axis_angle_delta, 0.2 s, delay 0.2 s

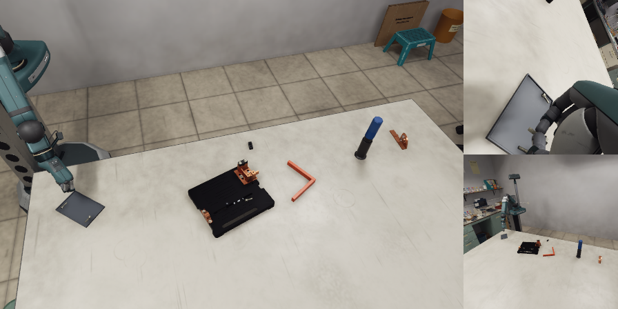R 408 -518 65, -22 -12 -97, 79 -60 -10, 0, tips 18 38 105, 19 52 107, 7 45 63. Base. Camera 1004 -1175 1047, 0 65 -76, 100 1 0

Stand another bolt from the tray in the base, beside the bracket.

rotation: -0.44 0.73 -0.53 0.1; gripper: 0.1; thumb: 0.1 0.7 -0.3; index: 0.2 -0.8 -0.6; middle: 0.0 0.0 0.0
base: 2.0 0.0 0.0
